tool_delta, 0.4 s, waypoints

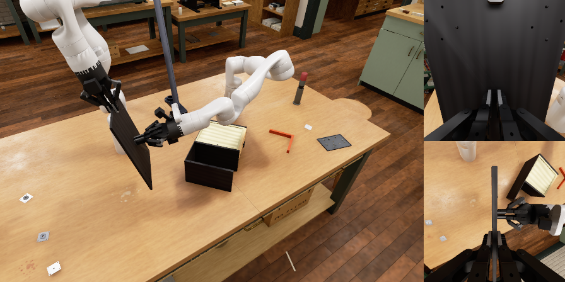R -303 479 698, 25 97 6, 94 -26 22, 7. L -235 626 711, -94 25 -21, -22 0 98, 7. Camera 932, 1 66 75, 100 -2 0

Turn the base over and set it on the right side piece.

R500500500500500500529 L500500500500500500493
